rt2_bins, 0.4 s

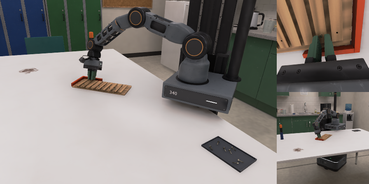R 133 -574 30, 33 7 -94, 22 -98 0, 11. Base. Camera 1028 218 469, -81 -43 -41, -48 88 3

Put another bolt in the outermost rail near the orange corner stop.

0 128 128 130 128 128 128 225 128 128 128
